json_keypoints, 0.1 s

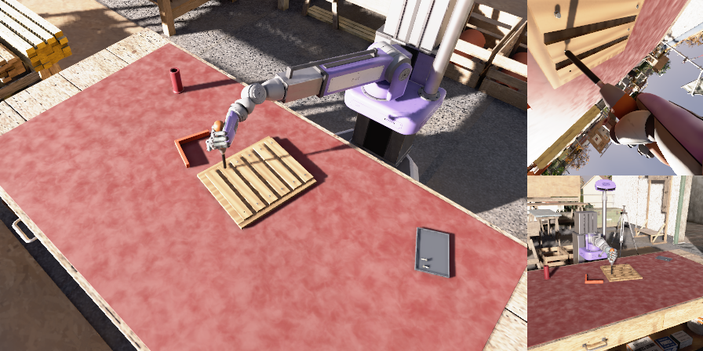R 834 -224 164, 81 -57 -13, 54 81 -24, 0, tips 36 65 102, 19 31 73, 6 29 74, -8 26 68, -20 27 68. Base. Camera 1391 502 1092, -48 -41 -77, -64 77 0
{"arm": {"points": [736.5, -155.1, 179.5, 828.2, -232.1, 166.6, 838.9, -215.9, 161.7], "thumb": [36.0, 65.4, 101.5], "index": [18.9, 31.4, 73.4], "middle": [5.7, 28.9, 73.9], "ring": [-8.4, 26.1, 68.3], "little": [-20.2, 27.4, 67.8]}, "base": [0.0, 0.0, 0.000]}

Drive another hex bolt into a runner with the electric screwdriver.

{"arm": {"points": [736.5, -155.0, 177.5, 828.3, -232.0, 165.2, 839.0, -215.8, 160.2], "thumb": [34.4, 68.3, 99.9], "index": [19.6, 30.5, 65.5], "middle": [4.7, 27.9, 72.9], "ring": [-8.5, 28.1, 54.3], "little": [-17.2, 28.3, 52.9]}, "base": [0.1, 0.1, 0.000]}
